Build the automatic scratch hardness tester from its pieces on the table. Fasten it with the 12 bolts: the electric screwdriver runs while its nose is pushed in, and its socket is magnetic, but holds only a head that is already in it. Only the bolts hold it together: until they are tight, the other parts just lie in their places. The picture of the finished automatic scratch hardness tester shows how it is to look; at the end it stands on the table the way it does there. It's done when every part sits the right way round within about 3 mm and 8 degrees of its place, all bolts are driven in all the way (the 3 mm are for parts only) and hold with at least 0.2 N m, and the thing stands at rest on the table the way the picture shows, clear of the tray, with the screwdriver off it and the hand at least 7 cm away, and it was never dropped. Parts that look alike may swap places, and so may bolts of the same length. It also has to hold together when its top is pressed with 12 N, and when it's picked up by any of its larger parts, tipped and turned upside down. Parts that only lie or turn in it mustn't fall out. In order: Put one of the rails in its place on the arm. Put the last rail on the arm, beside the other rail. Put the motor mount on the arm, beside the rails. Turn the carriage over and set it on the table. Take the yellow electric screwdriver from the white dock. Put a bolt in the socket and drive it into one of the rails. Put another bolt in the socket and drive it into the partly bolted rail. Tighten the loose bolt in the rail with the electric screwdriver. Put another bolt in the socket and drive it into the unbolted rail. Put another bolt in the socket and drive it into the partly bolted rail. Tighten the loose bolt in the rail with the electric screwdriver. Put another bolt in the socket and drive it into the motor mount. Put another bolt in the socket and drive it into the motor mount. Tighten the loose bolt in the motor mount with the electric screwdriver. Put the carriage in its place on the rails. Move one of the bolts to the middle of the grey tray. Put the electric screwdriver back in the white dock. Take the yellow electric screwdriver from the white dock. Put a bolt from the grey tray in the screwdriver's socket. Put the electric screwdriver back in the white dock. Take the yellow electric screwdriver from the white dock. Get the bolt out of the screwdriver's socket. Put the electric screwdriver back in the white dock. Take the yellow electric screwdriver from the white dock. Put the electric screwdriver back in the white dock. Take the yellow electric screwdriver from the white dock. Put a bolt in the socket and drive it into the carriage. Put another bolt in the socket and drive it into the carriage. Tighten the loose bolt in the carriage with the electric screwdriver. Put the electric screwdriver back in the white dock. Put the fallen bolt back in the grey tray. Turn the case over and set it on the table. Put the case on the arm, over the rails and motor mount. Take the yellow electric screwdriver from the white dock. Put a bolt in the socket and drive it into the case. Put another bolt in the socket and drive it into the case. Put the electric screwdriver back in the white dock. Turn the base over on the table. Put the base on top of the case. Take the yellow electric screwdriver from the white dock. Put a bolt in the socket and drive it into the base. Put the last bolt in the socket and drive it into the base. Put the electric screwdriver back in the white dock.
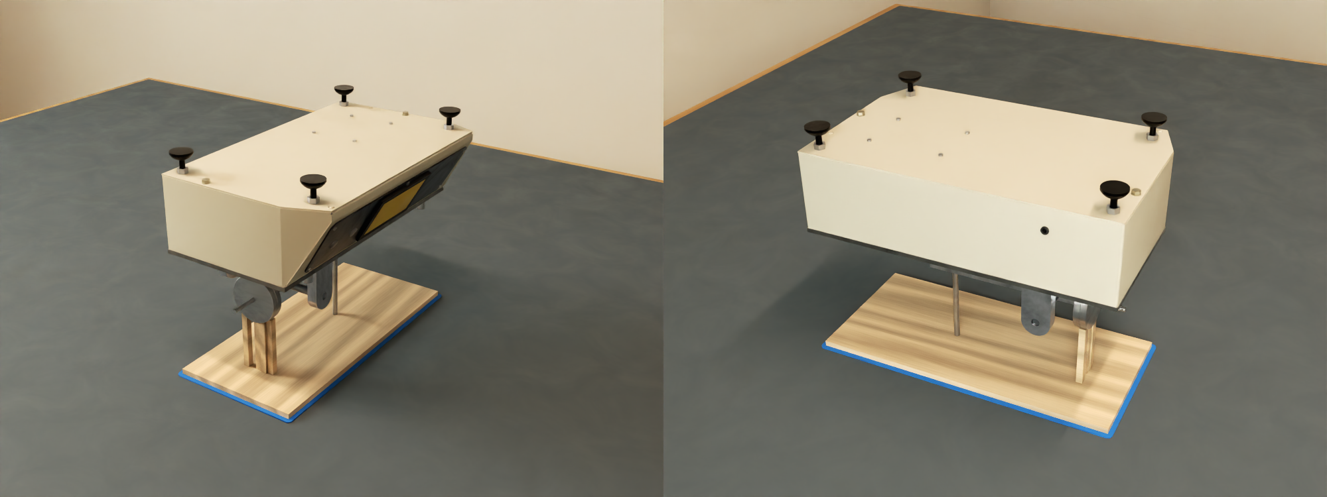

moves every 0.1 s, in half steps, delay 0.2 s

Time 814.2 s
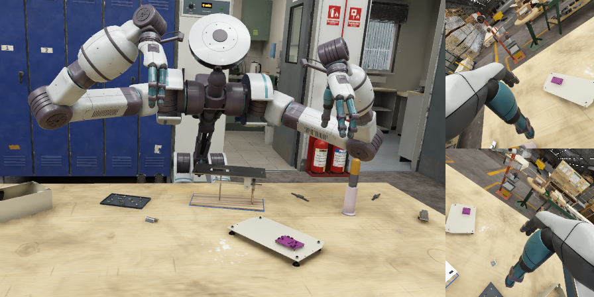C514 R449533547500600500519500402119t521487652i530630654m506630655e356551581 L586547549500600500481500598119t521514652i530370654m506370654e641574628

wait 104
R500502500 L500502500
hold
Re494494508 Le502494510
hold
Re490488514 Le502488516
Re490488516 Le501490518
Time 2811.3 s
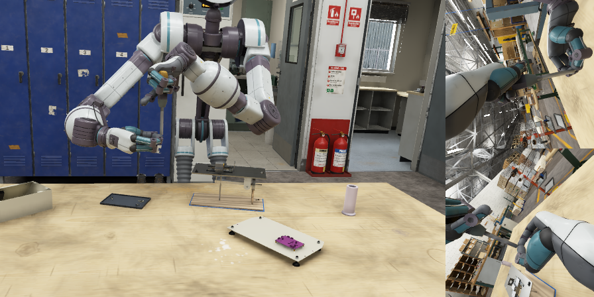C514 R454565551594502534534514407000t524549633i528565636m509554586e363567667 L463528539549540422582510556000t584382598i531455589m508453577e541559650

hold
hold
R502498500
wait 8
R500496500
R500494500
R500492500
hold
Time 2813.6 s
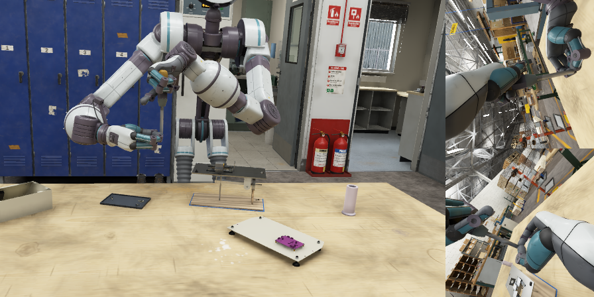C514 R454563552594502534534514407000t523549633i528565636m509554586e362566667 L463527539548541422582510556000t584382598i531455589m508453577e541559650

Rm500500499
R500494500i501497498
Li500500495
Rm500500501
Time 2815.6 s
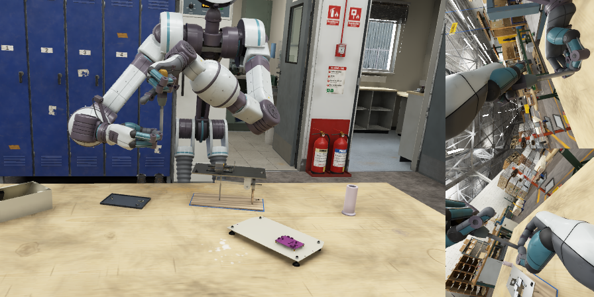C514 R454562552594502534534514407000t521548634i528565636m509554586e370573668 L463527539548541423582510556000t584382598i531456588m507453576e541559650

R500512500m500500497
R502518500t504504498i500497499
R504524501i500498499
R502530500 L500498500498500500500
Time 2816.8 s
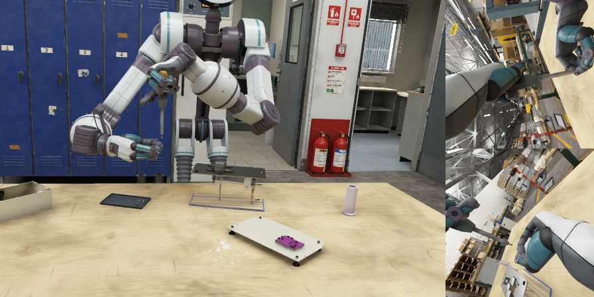C514 R454571551594502534534514407000t525550633i528564635m509554586e374576669 L463528539549540422582510556000t584382598i531456588m507453576e541559650

hold
hold
hold
hold
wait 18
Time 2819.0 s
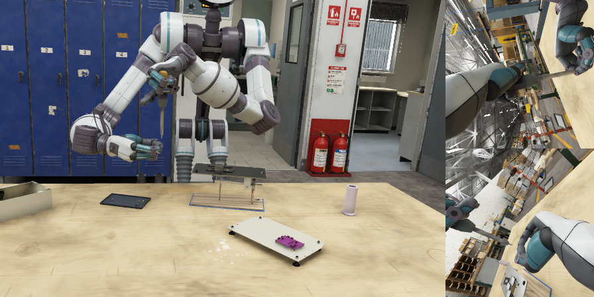C514 R454571551594502534534514407000t525550633i528564635m509554586e374576669 L463528539549540422582510556000t584382598i531456588m507453576e541559650

hold
hold
hold
hold
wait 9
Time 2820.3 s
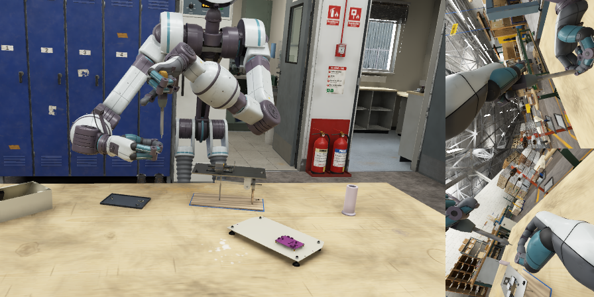C514 R454571551594502534534514407000t525550633i528564635m509554586e374576669 L463528539549540422582510556000t584382598i531456588m507453576e541559650

hold
hold
hold
hold
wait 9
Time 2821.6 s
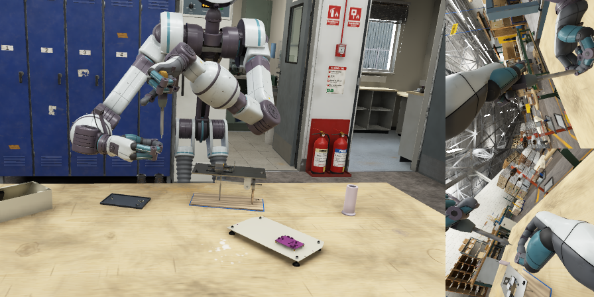C514 R454571551594502534534514407000t525550633i528564635m509554586e374576669 L463528539549540422582510556000t584382598i531456588m507453576e541559650

hold
hold
hold
hold
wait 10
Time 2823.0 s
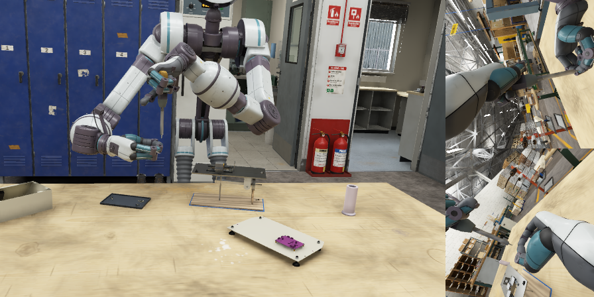C514 R454571551594502534534514407000t525550633i528564635m509554586e374576669 L463528539549540422582510556000t584382598i531456588m507453576e541559650

hold
hold
hold
hold
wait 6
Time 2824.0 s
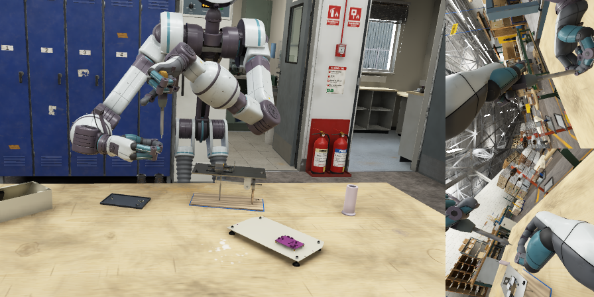C514 R454571551594502534534514407000t525550633i528564635m509554586e374576669 L463528539549540422582510556000t584382598i531456588m507453576e541559650

hold
hold
hold
hold
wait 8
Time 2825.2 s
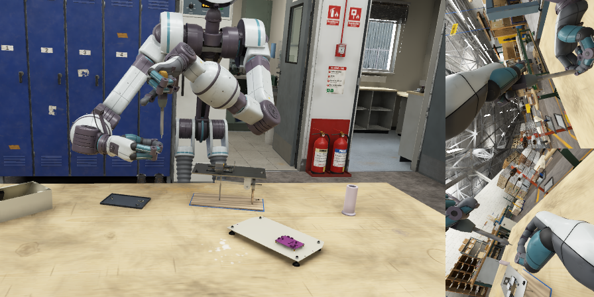C514 R454571551594502534534514407000t525550633i528564635m509554586e374576669 L463528539549540422582510556000t584382598i531456588m507453576e541559650

hold
hold
hold
hold
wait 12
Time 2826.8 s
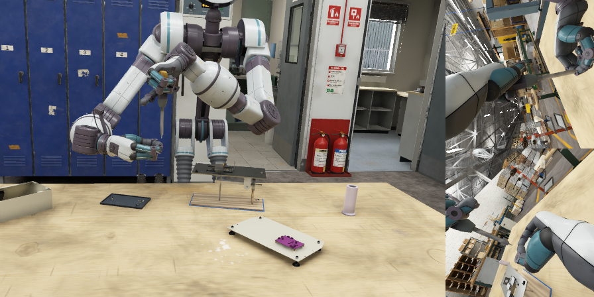C514 R454571551594502534534514407000t525550633i528564635m509554586e374576669 L463528539549540422582510556000t584382598i531456588m507453576e541559650

hold
hold
hold
hold
hold
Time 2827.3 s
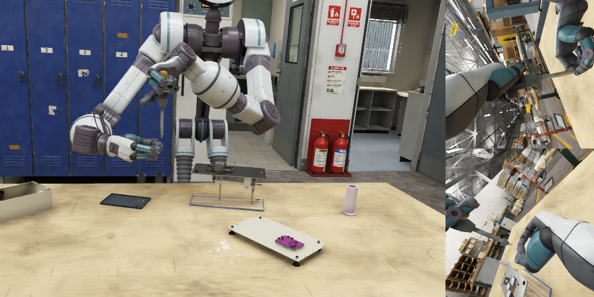C514 R454571551594502534534514407000t525550633i528564635m509554586e374576669 L463528539549540422582510556000t584382598i531456588m507453576e541559650

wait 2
R493504505499502504500i500501500m500500501 L505502505
R484510509496504511500t499499499i499503500m500500503 L512504511
R468520518493510523500t499497500i499506501m500501504 L522508521502504500500
R452532525489516537500t499496500i499506500m499501504 L535512531500508500500
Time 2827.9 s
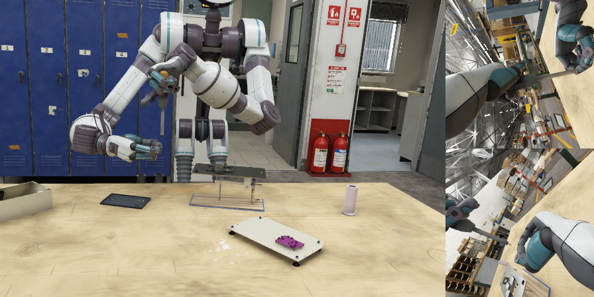C514 R453572551594504533532514406000t525550633i528565635m509554586e373576669 L464528539549540422582510556000t584382598i531456588m507453576e542559650

R441540533487520546500 L549518540500510500500
R434544538488522551500i500502500m500500502 L558522548502512500500
R432548538490524553500m500500502 L561524551502514500500e590522542
R433552540491524555500m500499502 L562524549502514500500
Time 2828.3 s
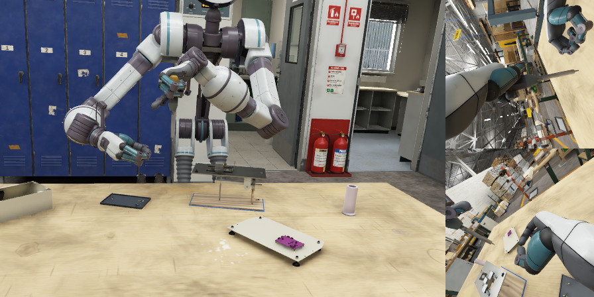C514 R443581556592532521517514402000t524546633i527571635m508555591e359571679 L472531546544540419585510551000t584382598i531456588m507453576e551564655

R437552541493524556500 L562526549502512500500
R440550537495522556500 L561526551502512502500
R440554537499522557500 L561530553502512500500
R438554537501524557500 L563524551502514500500i501500495
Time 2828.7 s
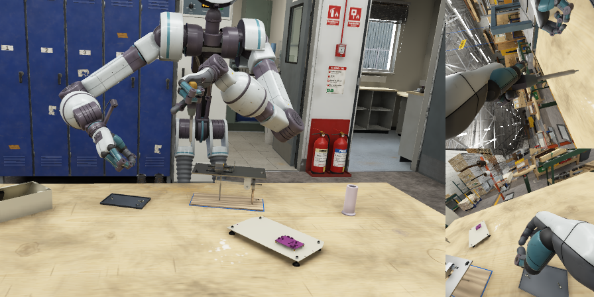C514 R428593564574567503494510401000t524546633i527571635m508554593e338556691 L484537556535540415590510542000t584382598i531456588m507453576e569568665

R438554537503524556500 L564524549502514500500
R439556533507524556500 L564526549502512500500
R441556529510526553500 L558526546500512500500
R448552527509526547500 L553522541502510500500
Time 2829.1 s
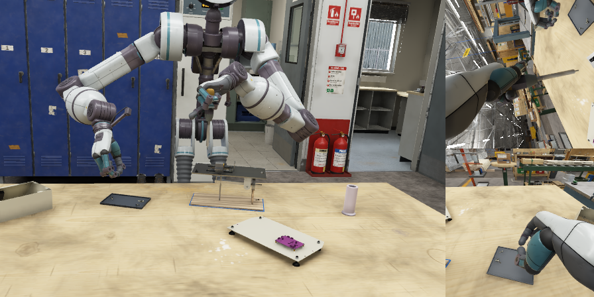C514 R413605571542591494475505403000t524546633i527571635m508554593e333551697 L497542567527540412594510533000t584382598i531456587m507453576e588570678

R459542523508524534500 L541516530502508500500e563478545
R473526515506520522500 L526512521502506500500
R484514507504514511500 L514506513
R493508503 L507504505
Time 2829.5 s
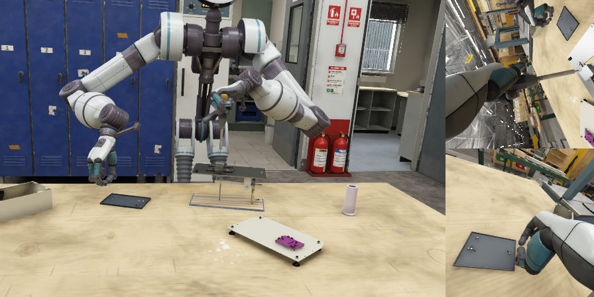C514 R402615577514599493457500410000t524546633i527571635m508554593e336556698 L506546575521540411596510526000t584382598i531456587m507454576e604567690

hold
hold
hold
hold
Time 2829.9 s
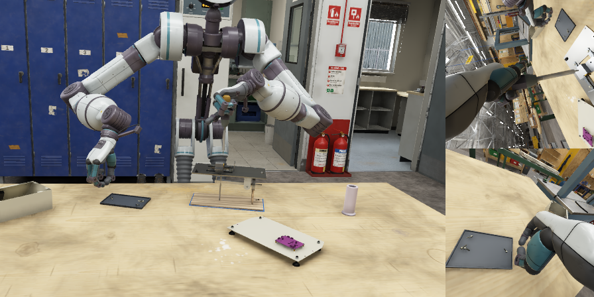C514 R401616577511599494453500412000t524546633i527571635m508554593e337557698 L508547576520540411596510526000t584382598i531456587m507454576e607566693

hold
hold
hold
hold
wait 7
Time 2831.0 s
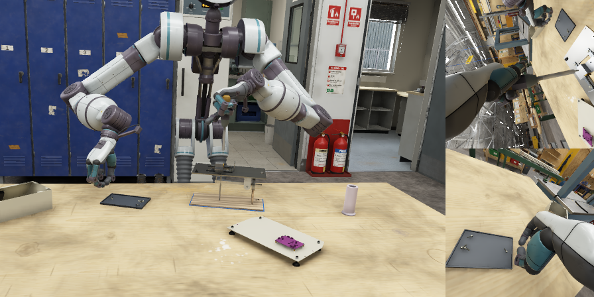C514 R401616577511599494453500412000t524546633i527571635m508554593e338558698 L508547576520540411596510526000t584382598i531456587m507454576e607566693

hold
hold
hold
hold
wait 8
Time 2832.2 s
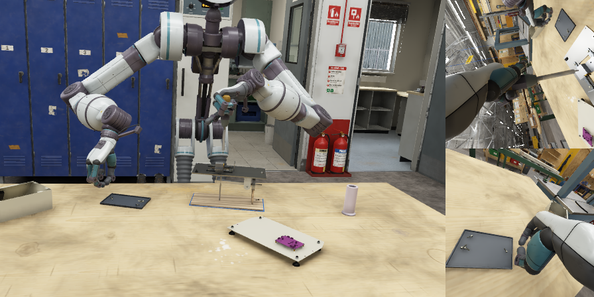C514 R401616577511599494453500412000t524546633i527571635m508554593e338558698 L508547576520540411596510526000t584382598i531456587m507454576e607566693

hold
hold
hold
hold
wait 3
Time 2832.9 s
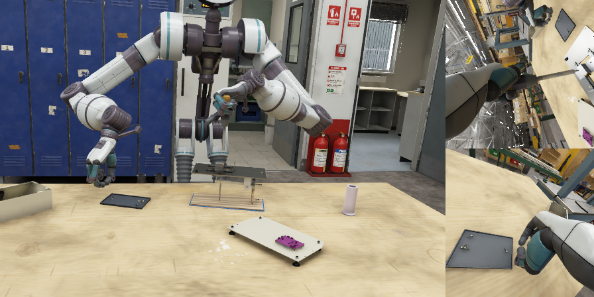C514 R401616577511599494453500412000t524546633i527571635m508554593e338558698 L508547576520540411596510526000t584382598i531456587m507454576e607566693

hold
hold
hold
hold
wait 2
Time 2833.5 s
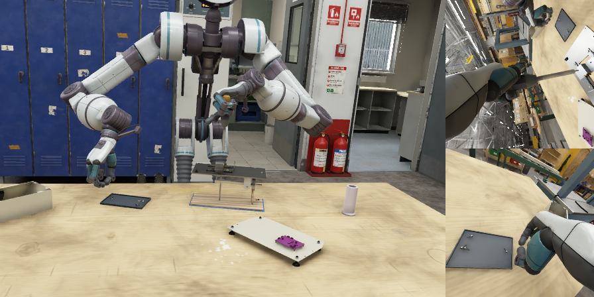C514 R401616577511599494453500412000t524546633i527571635m508554593e338558698 L508547576520540411596510526000t584382598i531456587m507454576e607566693

hold
hold
hold
hold
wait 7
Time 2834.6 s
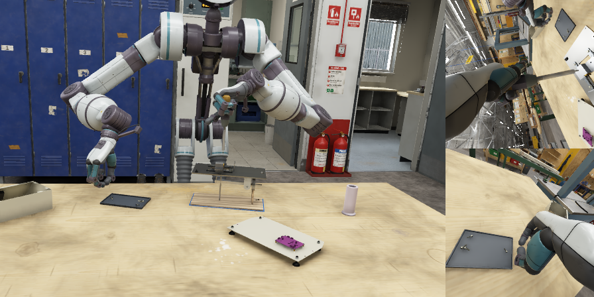C514 R401616577511599494453500412000t524546633i527571635m508554593e338558698 L508547576520540411596510526000t584382598i531456587m507454576e607566693

hold
hold
hold
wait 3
L500504500
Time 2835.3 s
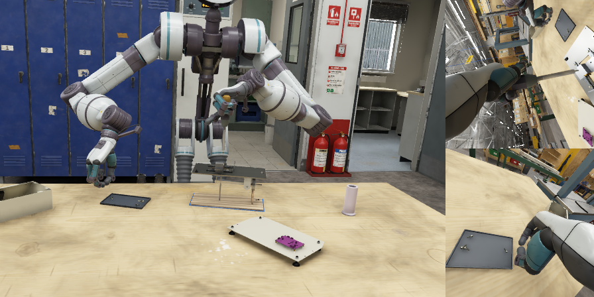C514 R401616577511599494453500412000t524546633i527571635m508554593e338558698 L508547576520540411596510526000t584382598i531456587m507454576e607566693

L500512500500502500500
L500524500
L500532500
L500530500
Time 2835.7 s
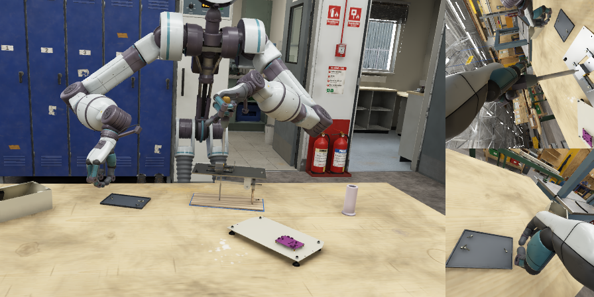C514 R401616577511599494453500412000t524546633i527571635m508554593e338558698 L507549576519540410596510525000t584382598i531456587m507454576e607566694

L500522500
hold
L498504500
hold
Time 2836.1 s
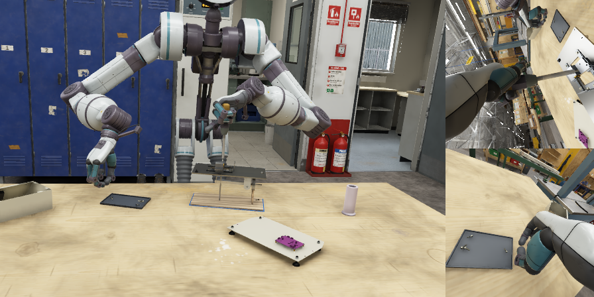C514 R401616577511599494453500412000t524546633i527571635m508554593e338558698 L508555576519540410596510525000t584382598i531456587m507454576e606568697

hold
hold
hold
hold
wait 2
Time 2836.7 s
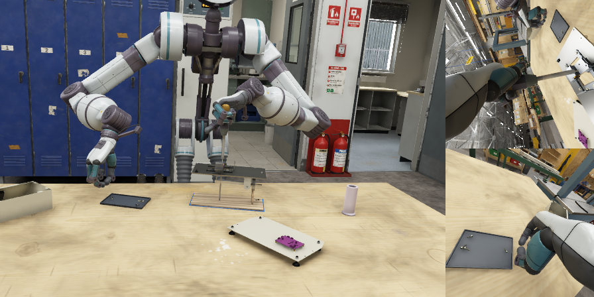C514 R401616577511599494453500412000t524546633i527571635m508554593e338558698 L507555576519540410596510525000t584382598i531456587m507454576e606569697

hold
hold
hold
hold
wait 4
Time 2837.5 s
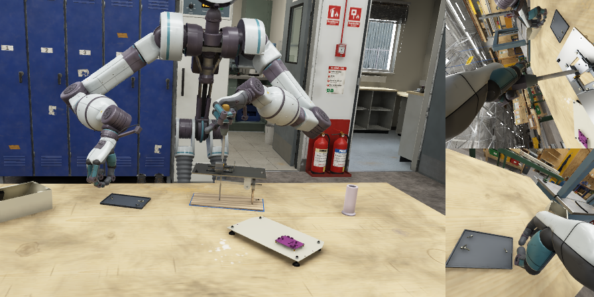C514 R401616577511599494453500412000t524546633i527571635m508554593e338558698 L507555576519540410596510525000t584382598i531456587m507454576e606569697

hold
hold
hold
hold
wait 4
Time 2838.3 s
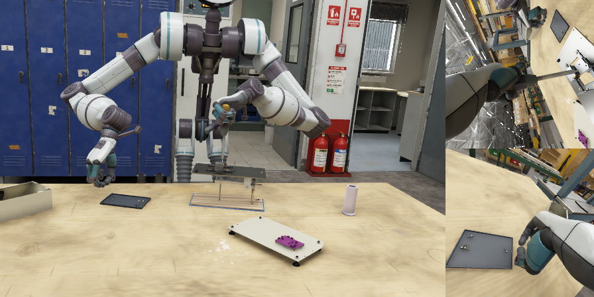C514 R401616577511599494453500412000t524546633i527571635m508554593e338558698 L507555576519540410596510525000t584382598i531456587m507454576e606569697

hold
hold
hold
hold
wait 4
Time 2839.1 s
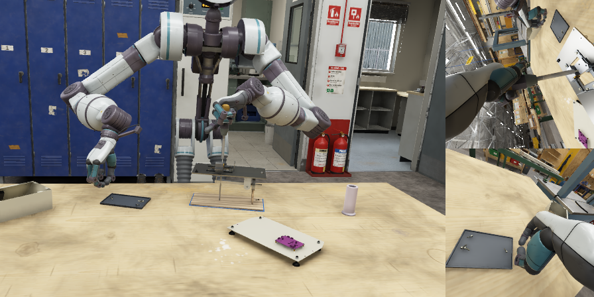C514 R401616577511599494453500412000t524546633i527571635m508554593e338558698 L507555576519540410596510525000t584382598i531456587m507454576e606569697

hold
hold
hold
hold
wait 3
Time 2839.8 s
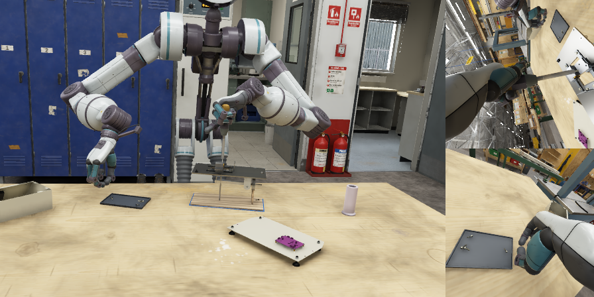C514 R401616577511599494453500412000t524546633i527571635m508554593e338558698 L507555576519540410596510525000t584382598i531456587m507454576e606569697

hold
hold
hold
hold
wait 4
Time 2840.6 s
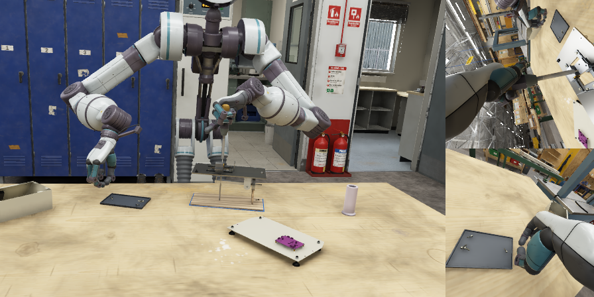C514 R401616577511599494453500412000t524546633i527571635m508554593e338558698 L507555576519540410596510525000t584382598i531456587m507454576e606569697

hold
hold
hold
Lm500497495
hold
hold
hold
hold
hold
Li500500495
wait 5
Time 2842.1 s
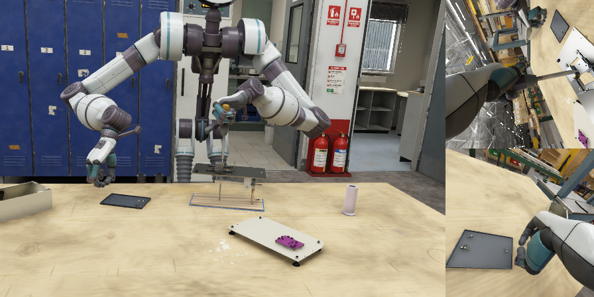C514 R401616577511599494453500412000t524546633i527571635m508554593e338558698 L507555576519540410596510525000t584382598i531456587m507454576e606569697

hold
hold
hold
hold
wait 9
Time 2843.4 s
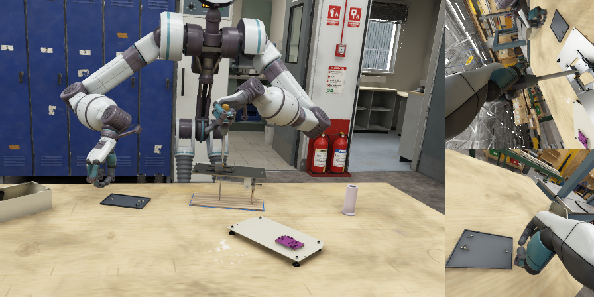C514 R401616577511599494453500412000t524546633i527571635m508554593e338558698 L507555576519540410596510525000t584382598i531456587m507454576e606569697

hold
hold
hold
hold
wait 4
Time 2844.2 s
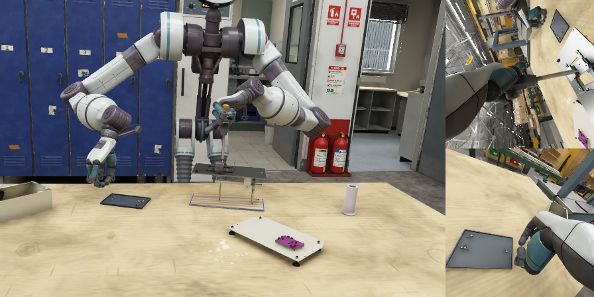C514 R401616577511599494453500412000t524546633i527571635m508554593e338558698 L507555576519540410596510525000t584382598i531456587m507454576e606569697

hold
hold
hold
hold
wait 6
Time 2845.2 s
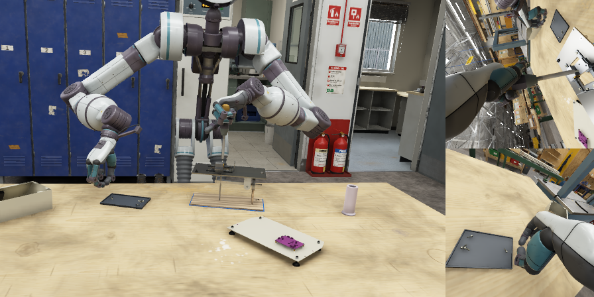C514 R401616577511599494453500412000t524546633i527571635m508554593e338558698 L507555576519540410596510525000t584382598i531456587m507454576e606569697

hold
hold
hold
hold
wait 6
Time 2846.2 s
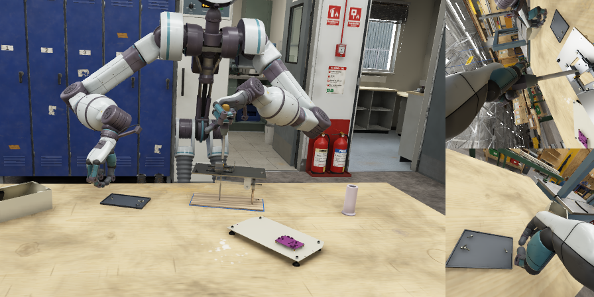C514 R401616577511599494453500412000t524546633i527571635m508554593e338558698 L507555576519540410596510525000t584382598i531456587m507454576e606569697

hold
hold
hold
hold
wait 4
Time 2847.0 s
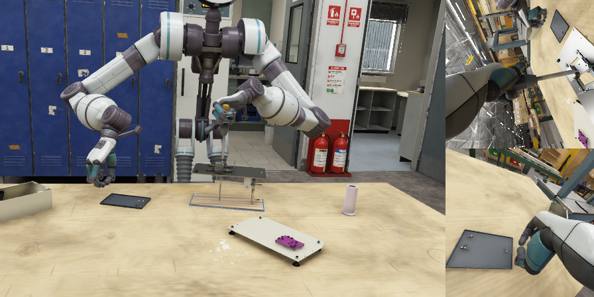C514 R401616577511599494453500412000t524546633i527571635m508554593e338558698 L507555576519540410596510525000t584382598i531456587m507454576e606569697

hold
hold
hold
hold
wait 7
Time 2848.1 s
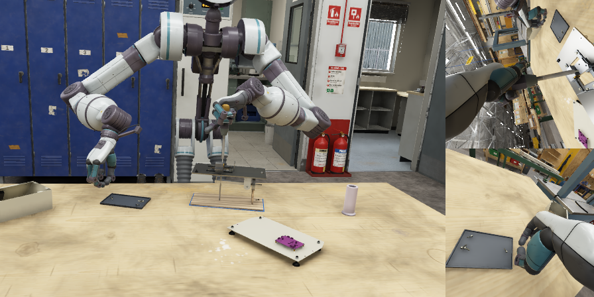C514 R401616577511599494453500412000t524546633i527571635m508554593e338558698 L507555576519540410596510525000t584382598i531456587m507454576e606569697

hold
hold
hold
hold
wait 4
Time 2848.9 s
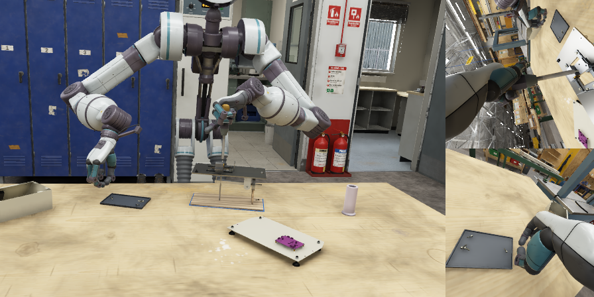C514 R401616577511599494453500412000t524546633i527571635m508554593e338558698 L507555576519540410596510525000t584382598i531456587m507454576e606569697

hold
hold
hold
hold
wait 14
